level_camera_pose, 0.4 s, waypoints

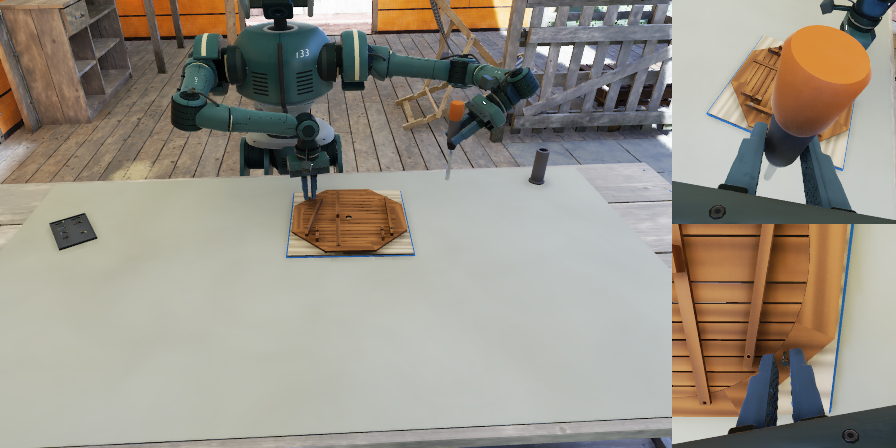R -86 749 1283, 0 100 0, -97 0 -24, 12. L 292 547 1219, -79 60 -16, -21 -1 98, 29. Base. Camera 793, -1 55 83, 100 1 0
R478687571500600500403500476012 L573637555421560484479499598029 B500500500

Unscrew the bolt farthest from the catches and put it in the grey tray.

R478687571500600500419500559012 L573636555421560483479499598000
